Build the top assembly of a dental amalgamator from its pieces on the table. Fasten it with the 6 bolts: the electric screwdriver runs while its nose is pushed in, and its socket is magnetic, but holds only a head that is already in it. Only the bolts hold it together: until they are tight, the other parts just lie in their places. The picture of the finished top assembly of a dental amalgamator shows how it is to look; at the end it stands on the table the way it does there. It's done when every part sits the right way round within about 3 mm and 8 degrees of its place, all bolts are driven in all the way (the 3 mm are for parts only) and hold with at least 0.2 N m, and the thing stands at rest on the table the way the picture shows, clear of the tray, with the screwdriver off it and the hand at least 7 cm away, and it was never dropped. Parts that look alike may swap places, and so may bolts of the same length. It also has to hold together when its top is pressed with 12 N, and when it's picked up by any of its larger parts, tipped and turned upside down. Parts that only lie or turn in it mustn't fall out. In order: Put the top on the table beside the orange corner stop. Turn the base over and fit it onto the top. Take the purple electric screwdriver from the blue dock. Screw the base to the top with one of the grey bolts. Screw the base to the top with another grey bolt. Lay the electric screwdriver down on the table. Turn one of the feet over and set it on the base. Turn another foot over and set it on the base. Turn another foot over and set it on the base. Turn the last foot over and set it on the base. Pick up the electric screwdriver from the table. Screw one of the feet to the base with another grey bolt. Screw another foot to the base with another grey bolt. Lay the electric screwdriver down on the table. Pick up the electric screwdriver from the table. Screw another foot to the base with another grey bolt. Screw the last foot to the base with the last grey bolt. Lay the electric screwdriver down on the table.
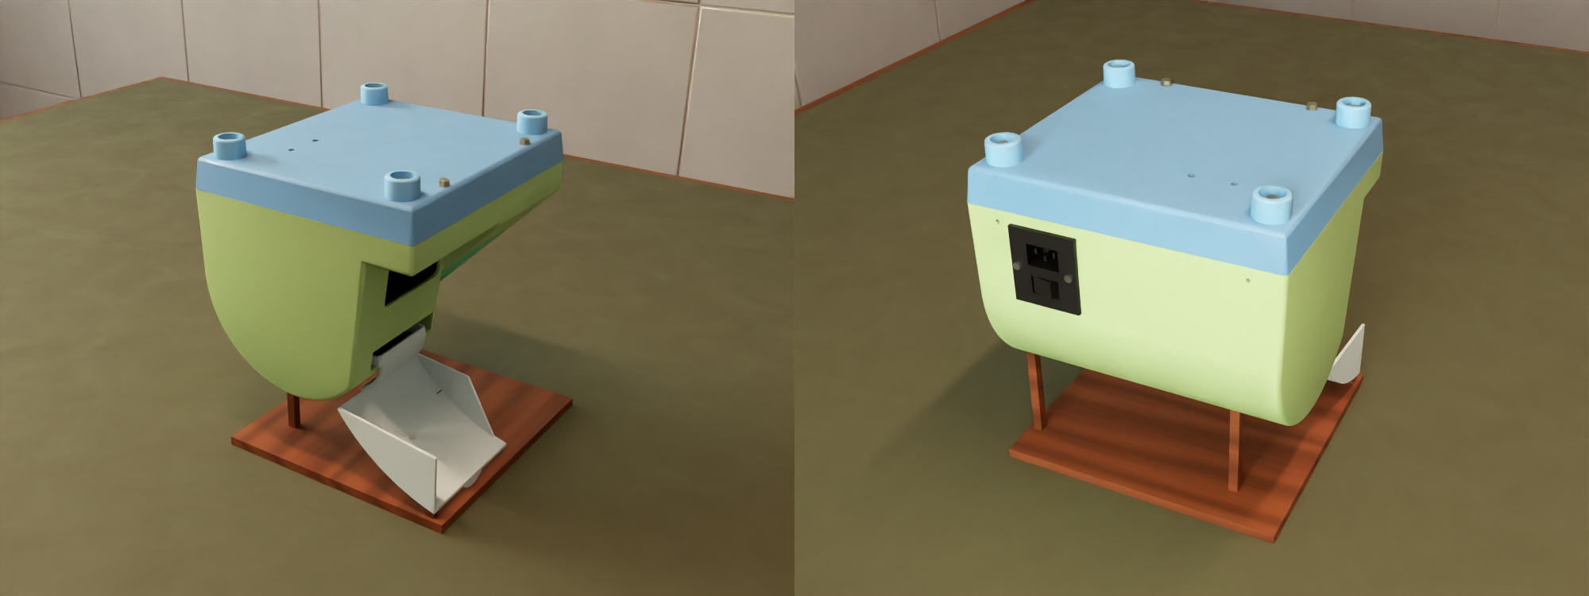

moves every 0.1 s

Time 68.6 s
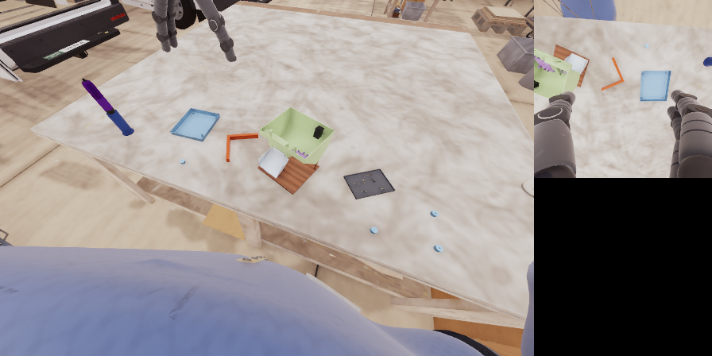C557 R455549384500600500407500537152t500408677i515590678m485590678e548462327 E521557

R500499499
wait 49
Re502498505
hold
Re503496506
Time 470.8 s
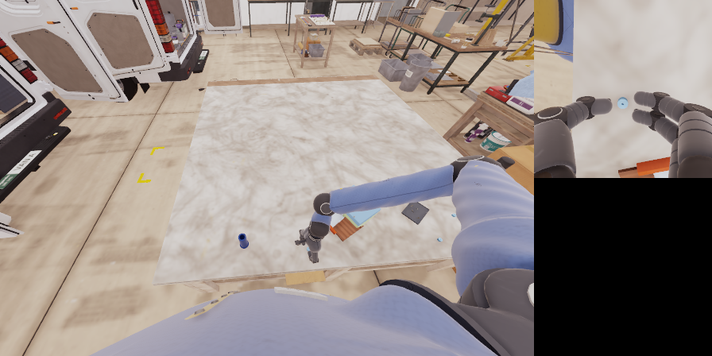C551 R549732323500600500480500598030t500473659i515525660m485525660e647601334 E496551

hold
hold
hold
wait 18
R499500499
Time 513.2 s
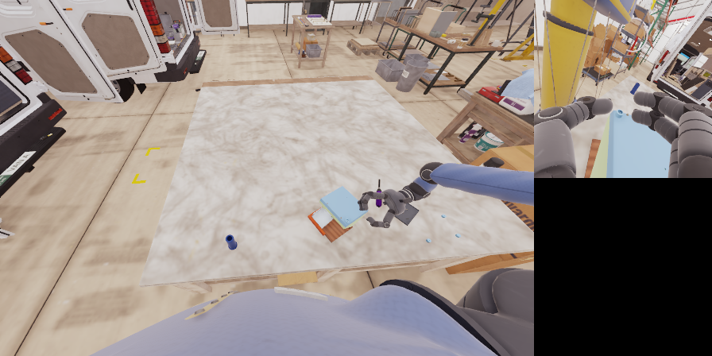C551 R601673340408520466461460583029t500473659i515525660m485524660e684569285 E496551

B501465500
B501463500
B501461499
B501460499
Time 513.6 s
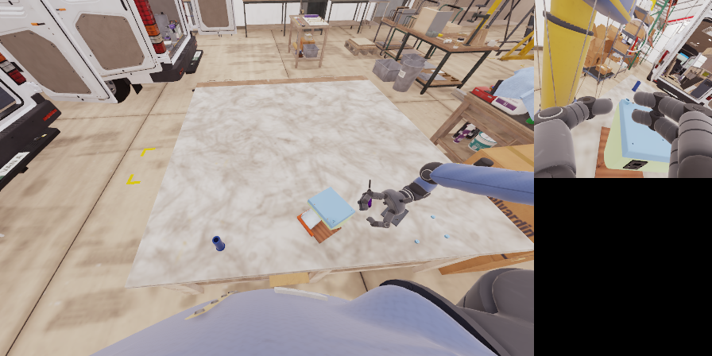C551 R601673340408520466461460583029t500473659i515525660m485524660e683569285 E496551

B501458500
B501457500
B501457499
B501457499
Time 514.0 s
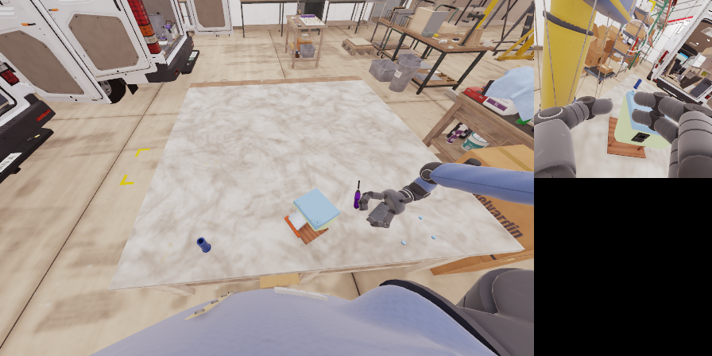C551 R601673340408520466461460583029t500473659i515525660m485524660e683569285 E496551

B502458500
B502458500
B501459499
B501461499
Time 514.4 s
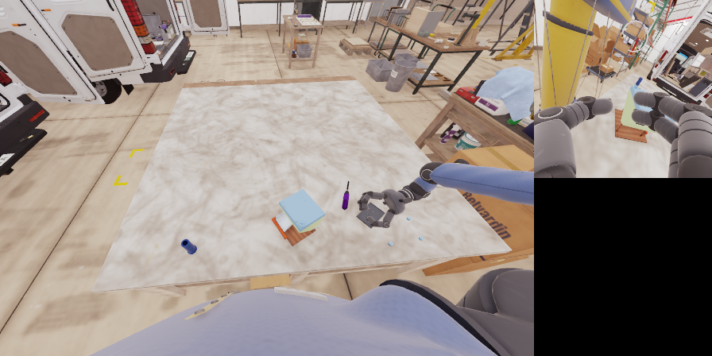C551 R601673340408520466461460583029t500473659i515525660m485524660e683569284 E496551

B501462500
B501464500
B501468499
B501469499
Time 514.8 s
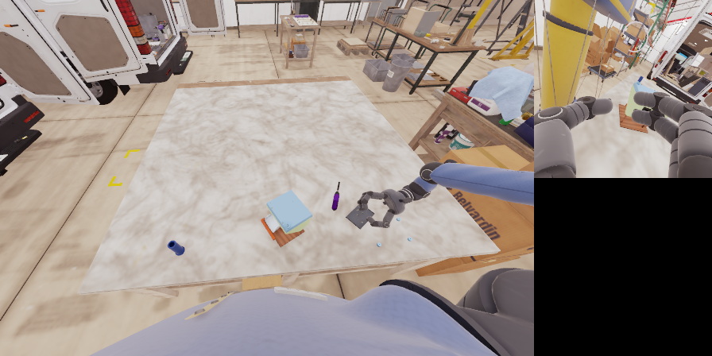C551 R601673340408520466461460583029t500473659i515525660m485524660e683569285 E496551

B501472500
B500477500
B500480500
B501484500
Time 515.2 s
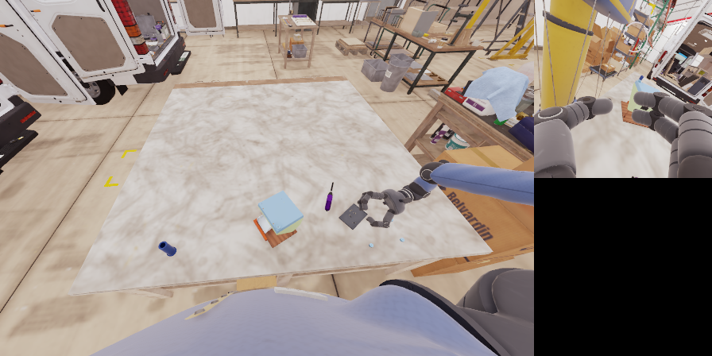C551 R600673340408520466461460583029t500473659i515525660m485524660e684569284 E496551

B501488500
B500492500
B500495500
hold
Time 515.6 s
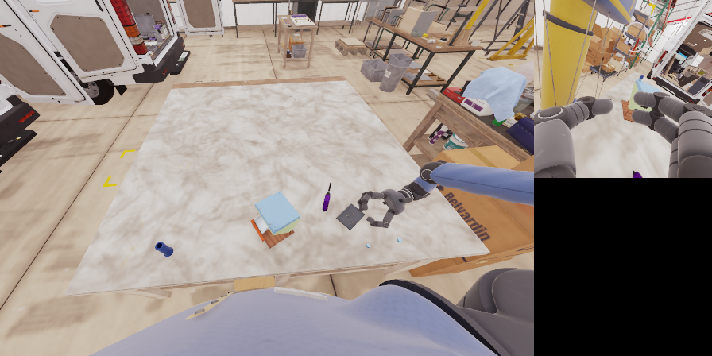C551 R600673340408520466461460583029t500473659i515525660m485524660e685569284 E496551

hold
hold
hold
hold
hold
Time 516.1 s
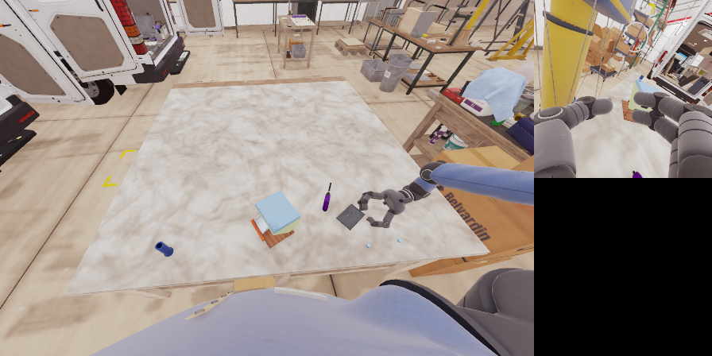C551 R601673340408520466461460583029t500473659i515525660m485524660e685569285 E496551

hold
hold
hold
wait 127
R498500499500501499500i500501500m500501500
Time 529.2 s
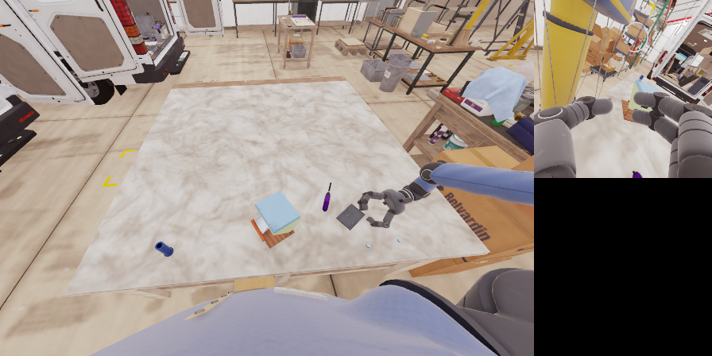C551 R601673340408520466461460583029t500473659i515525660m485524660e685569285 E496551

R498503499499502497500
R499509499498505494500
R499515500497508490500
R500523499496511485500
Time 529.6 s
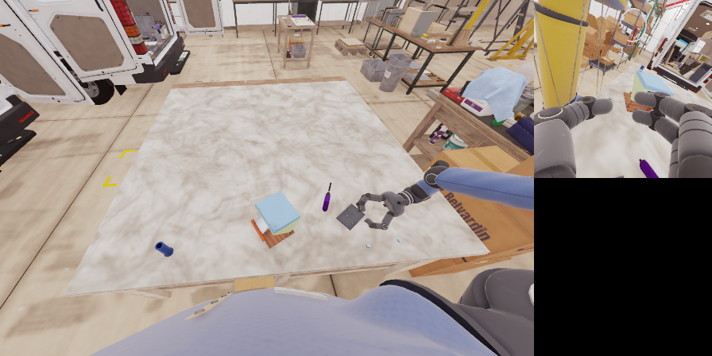C551 R601679341408529473464468587030t500473659i515525660m485525660e687569279 E496551

R501530499495515481500
R504533500494518479500
R506534500494519478500
R507534499494519477500
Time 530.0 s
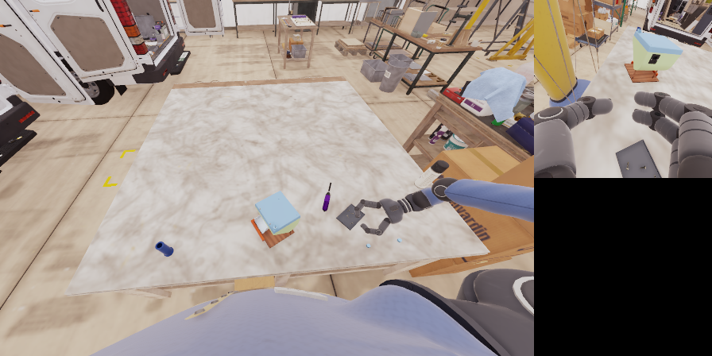C551 R603694341416553490479486597030t500473659i515526660m485525660e690566269 E496551

R509535496494519476500
R511534495494518476500
R513533494494518476500
R515532493494519476500
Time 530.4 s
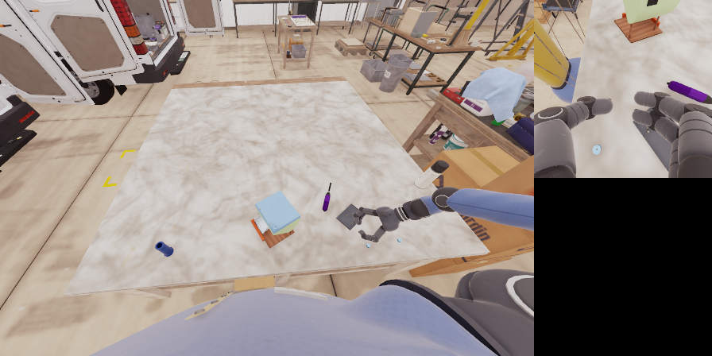C551 R609710340437578502503499600030t500473659i515526660m485525660e691564264 E496551

R516532490494519476500
R517530488493518477500
R518528487493518477500
R519525486493517476500
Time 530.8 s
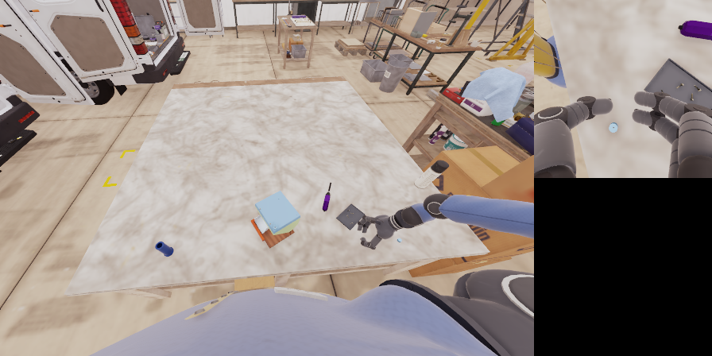C551 R617724336466594506530505595030t500473659i515526660m485525660e691566265 E496551

R519523485493517477500
R517519486494515479500e494513520
R514515487495512482500
R511510491496509486500
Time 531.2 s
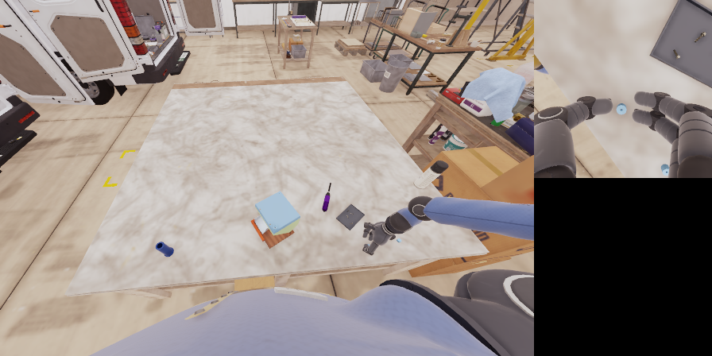C551 R625733330493600502550502587030t500473659i515526660m485525660e689571272 E496551

R507506492497506490500
R504502496499503494500
hold
hold
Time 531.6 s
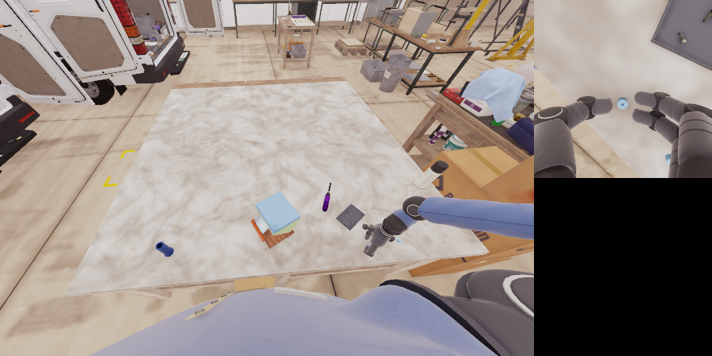C551 R627734329500600501553499585030t500473659i515526660m485525660e688574275 E496551

hold
hold
hold
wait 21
R499500498500501500500
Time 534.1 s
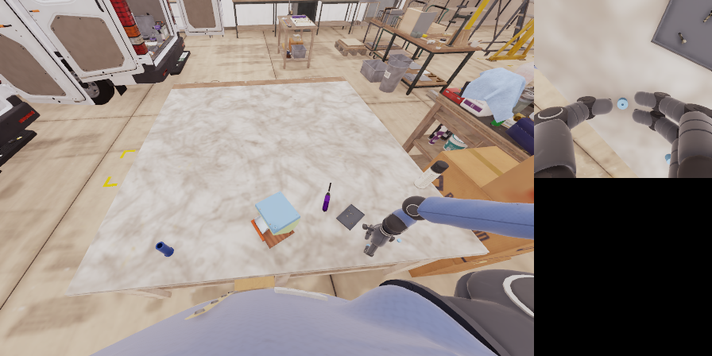C551 R627734329500600501553500585030t500473659i515526660m485525660e688574275 E496551

R498503498
R498505499
R498504499
R499504499
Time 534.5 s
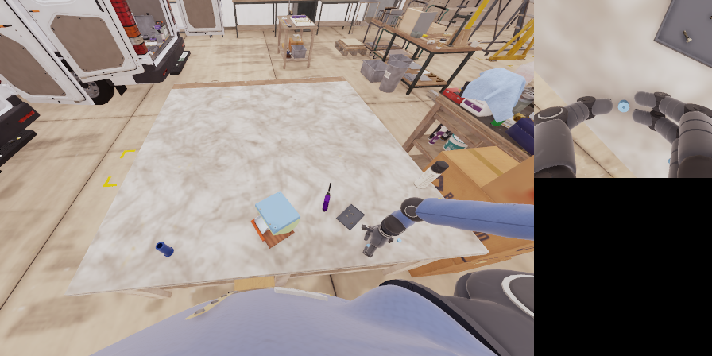C551 R627736328500600500554500584030t500473659i515526660m485525660e687575276 E496551

R499504499
R498504499
R498504499
R499504499
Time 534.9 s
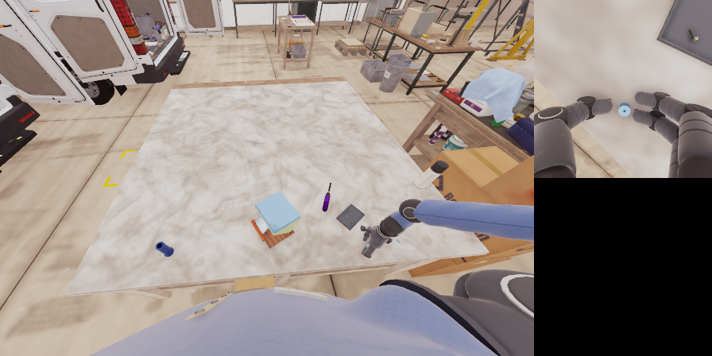C551 R626739328500600500554500584030t500473659i515526660m485525660e687577277 E496551

R499504499
R499504499
R499498499t500499500
hold
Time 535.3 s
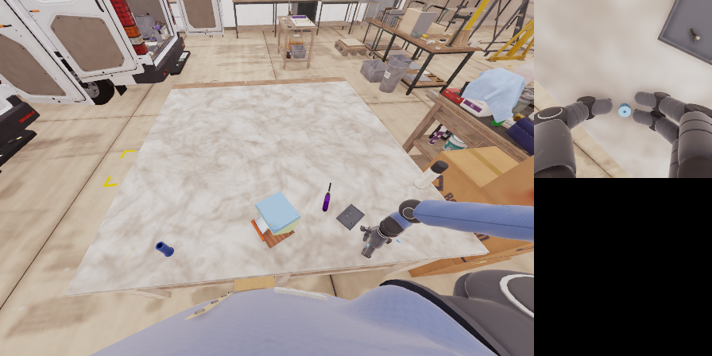C551 R627739329500600500554500584030t500473658i515526660m485526660e687577277 E496551

hold
hold
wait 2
Rt500505500i500495500m500495500
hold
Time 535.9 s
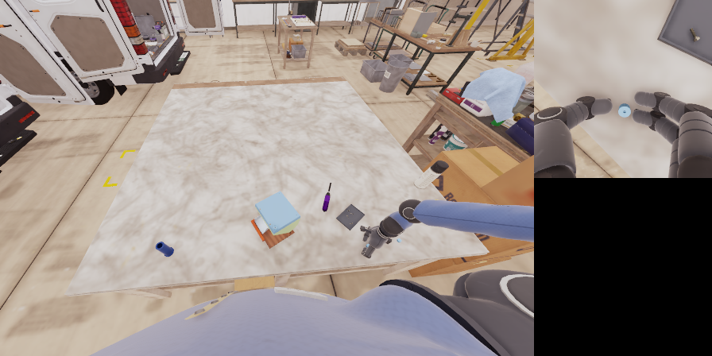C551 R626739328500600500554500584029t500474658i515525660m485525660e687577277 E496551

Ri500495500m500495500
Rt500503500i500495500m500495500
Ri500495500m500495500
Rt500503500i500495500m500495500
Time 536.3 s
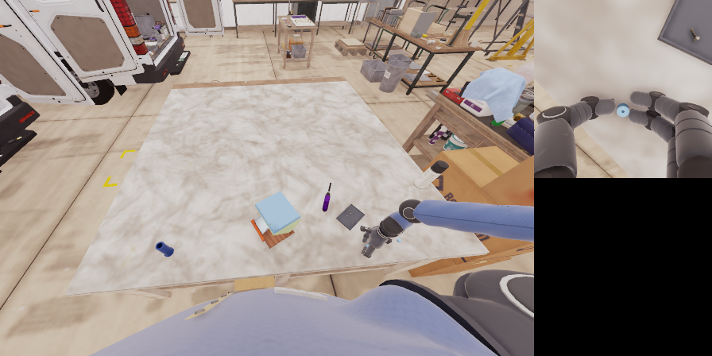C551 R626739328500600500554500584017t500479658i515518660m485518660e687577277 E496551

Rt500503500i500495500m500495500
Rt500504500i500496500m500496500
Rt500500499i500500499m500499500
Rt500501498i500500499m500498498
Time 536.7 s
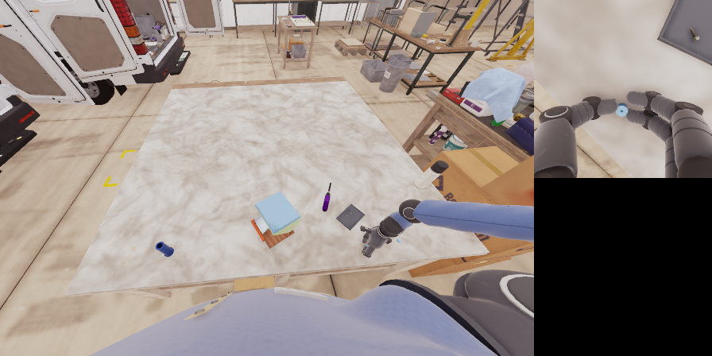C551 R626739328500600500554500584012t500481659i515514660m485515661e687577277 E496551

Rt500503497i500499498m500496497
Rt500504498i500498499
Rt500505498i500497499m500495498
hold
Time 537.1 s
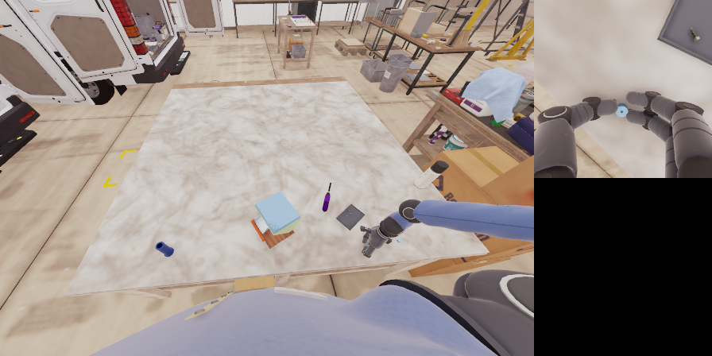C551 R626739328500600500554500584010t500481657i515513658m485515660e687577277 E496551

Rt500504499i500498500
Rt500504499m500494498
Ri500499500
Rt500505498i500499500
Ri500499500m500493497
Ri500499500
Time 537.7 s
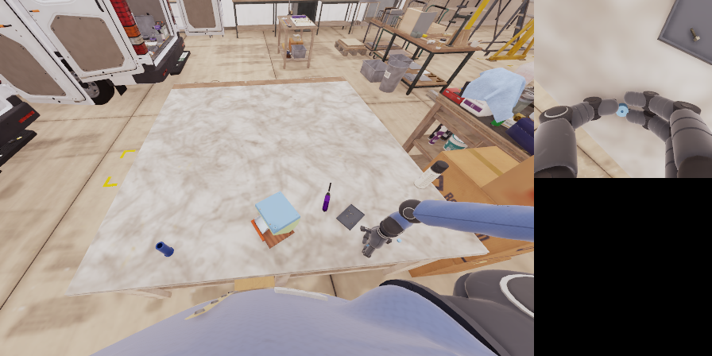C551 R626739328500600500554500584008t500482658i515510658m485515660e687577277 E496551

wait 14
R499498499
R499496499
R499493499
R499490500500501501500
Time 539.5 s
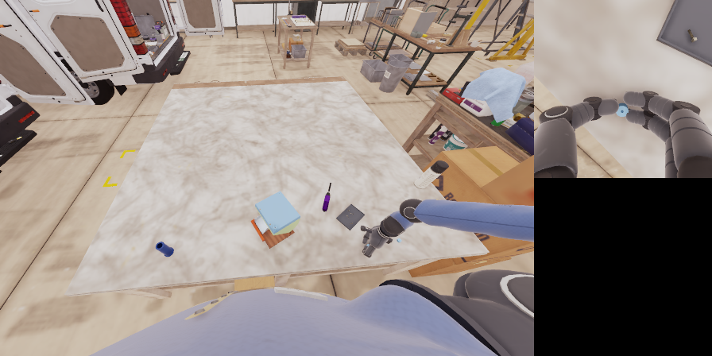C551 R626738328500600501554500584008t500482658i515510658m485515660e687576276 E496551

R498486502502501503500
R497482504506501506500
R497481505509501509500
R498482507513502513500
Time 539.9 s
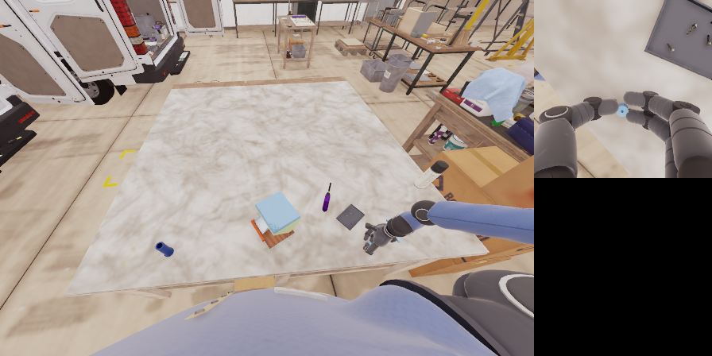C551 R625731331490599510556497583008t500482658i515510658m485515660e689570269 E496551

R499485508516503517500t500504498
R502487509519504519500
R505491509521503520500
R509494507522503519500
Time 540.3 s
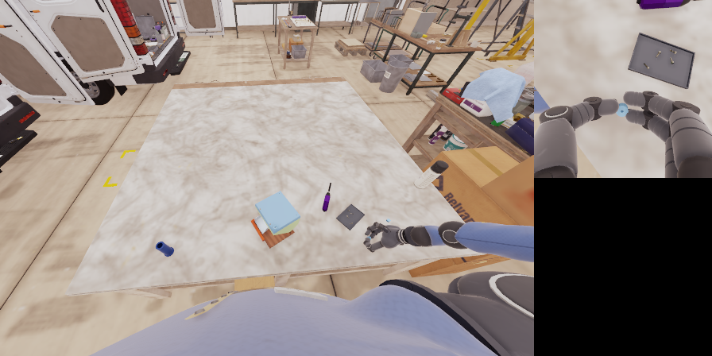C551 R626727336467587535561491579008t500482658i515510658m485515660e692561257 E496551

R512497506523504519500
R513500505522504519500
R514503503522503518500
R514504502522503517500m500493497
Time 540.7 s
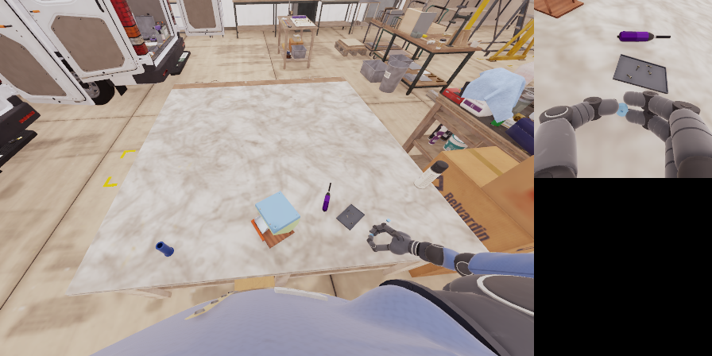C551 R631727339450562560567485572008t500482658i515510658m485515660e692565257 E496551

R513506501522504516500
R512507500521504515500
R509509500519503514500e481569519
R505510500516503512500
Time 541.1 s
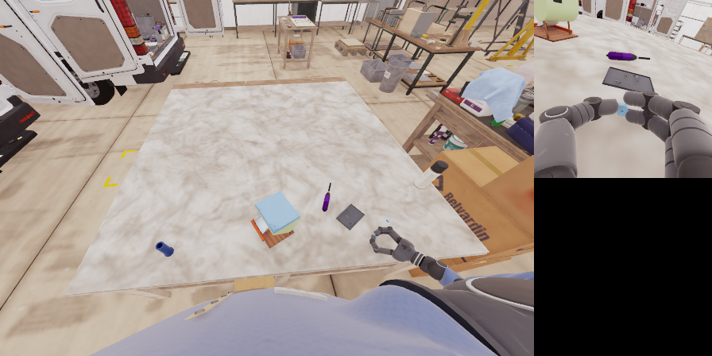C551 R636730341442533575573481565007t500482658i515510658m485514660e687587263 E496551

R502510500513503509500t500505498i500499500m500493497
R501510498509502505500
R500508499505501503500e488532496
R499505499
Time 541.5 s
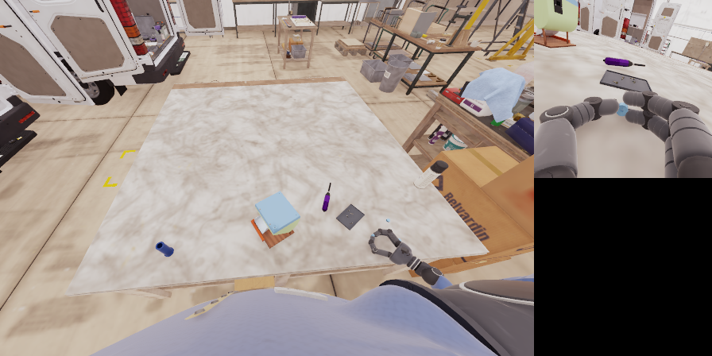C551 R637734341441522578576480562007t500483658i515509658m485514660e681604264 E496551

R499503499
R499500500501501500500
hold
hold
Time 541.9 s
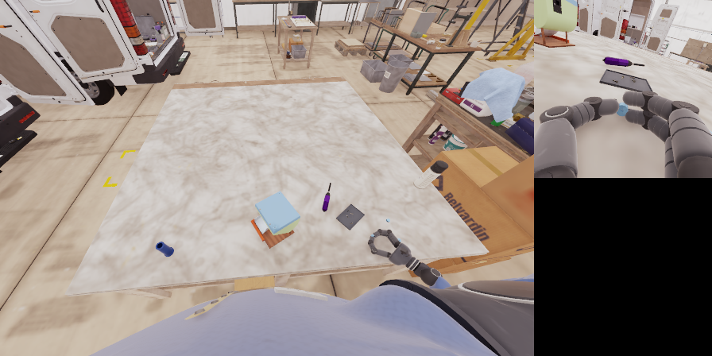C551 R637734341442521579576480561007t500483658i515509658m485514660e681606264 E496551

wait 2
R499499499
R499500498e499506494
R498502498
R498503498500501499500e498508493
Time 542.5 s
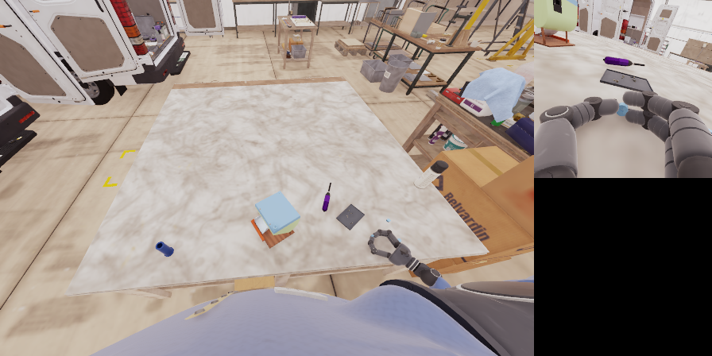C551 R637735340442521579576480562007t500483658i515509658m485514660e681606262 E496551

R499503500
R499498499500500500500
hold
hold
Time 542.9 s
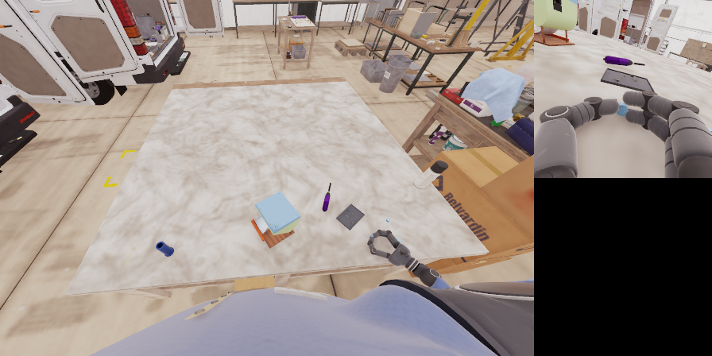C551 R637735341442521579576479561007t500483658i515509658m485514660e681607261 E496551

hold
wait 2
Rt500504498m500494497
Rt500501499m500498499
Rt500499500i500501500m500501500
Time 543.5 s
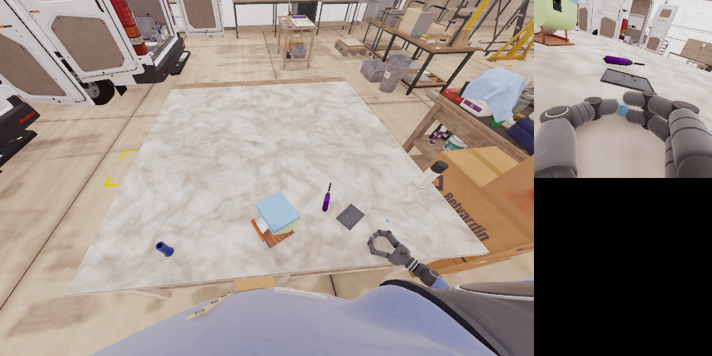C551 R637735340442521579576480561007t500482658i515509658m485515660e681607261 E496551

Rt500498500i500502500m500502500
Rt500497500i500504500m500503500
Rt500496500i500505500m500504500
Rt500491500i500513501m500510500
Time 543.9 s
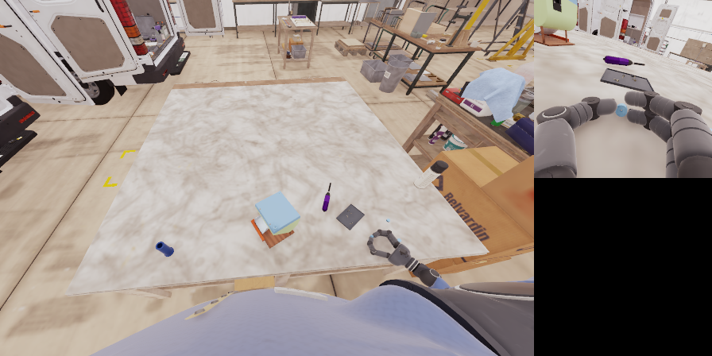C551 R637735340442521579576480561014t500479659i515512658m485518660e681607261 E496551

Rt500494500i500513502
Rm500506500
Rm500502500
hold
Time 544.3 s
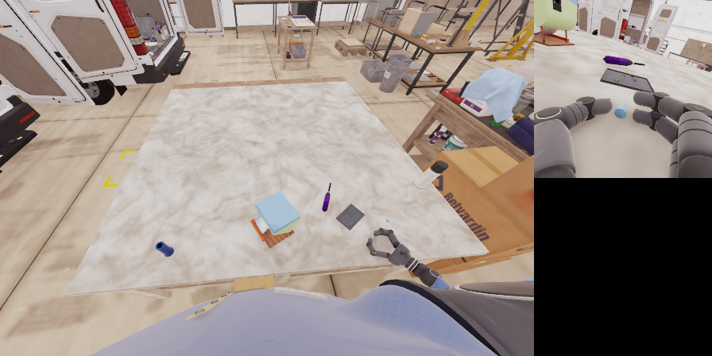C551 R637735340442521579576480561030t500473659i515525660m485526660e681607261 E496551

hold
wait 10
R499497499500500499500
R499495499498500497500
R500494500495500495500
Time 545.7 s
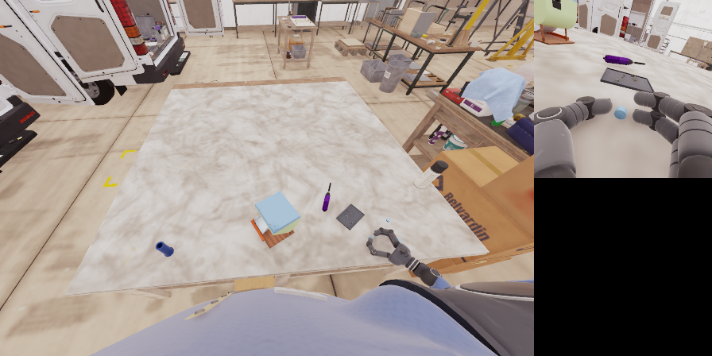C551 R637734341443524579576479561030t500473659i515525660m485526660e681604261 E496551

R500495500491499492500
R499495500487499488500
R499495500483499484500
R499495500481498482500
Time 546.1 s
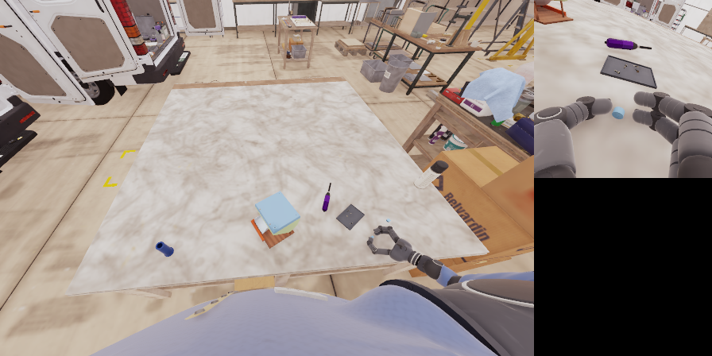C551 R637734341448544573573478565030t500473659i515525660m485526660e688586261 E496551

R498496500480496482500
R498496500479496482500
R497496500479496481500
R498497500479495481500
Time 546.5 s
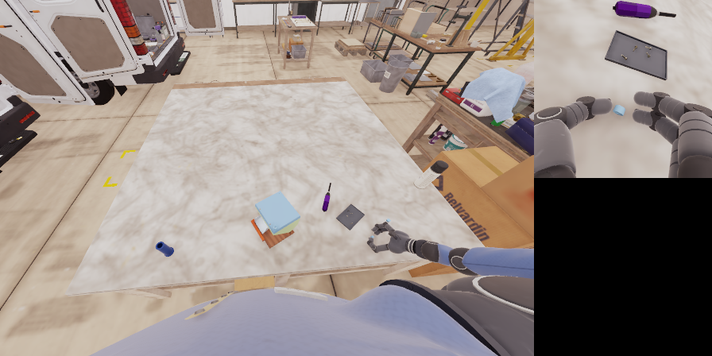C551 R636734341463577552563480575030t500473659i515525660m485526660e691568258 E496551

R498498501479495482500
R498499502479496482500
R497500502479496482500
R498502503478496483500
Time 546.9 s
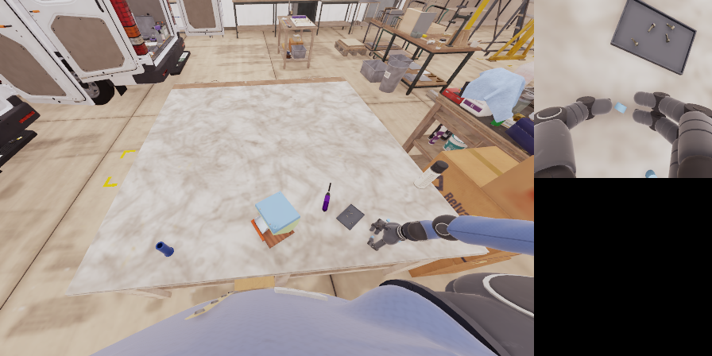C551 R636735340482595525554489583030t500473659i515525660m485526660e691566261 E496551

R497502503478496484500e489525540
R497502504481497485500
R497502504485498487500
R498502501489499491500
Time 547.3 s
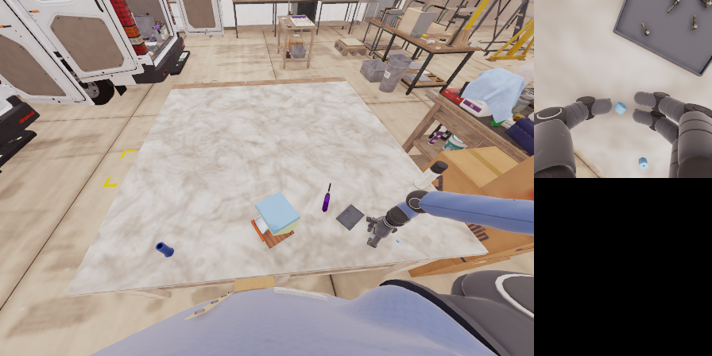C551 R636738341500600501550499587030t500473659i515525660m485526660e687576275 E496551

R498500501493499494500
hold
hold
hold
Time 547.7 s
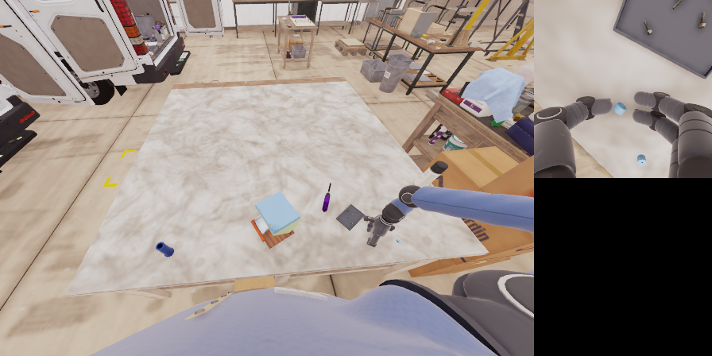C551 R636738341503600497549501587030t500473659i515525660m485526660e685580280 E496551

hold
hold
hold
hold
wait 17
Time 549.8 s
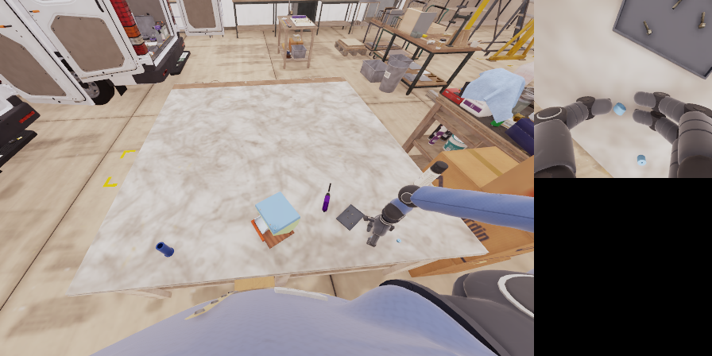C551 R636738341503600496549502587030t500473659i515525660m485526660e685580280 E496551

R499499499500502500500
R499500499500506500500
R499502498500509500500
R498503498500510500500
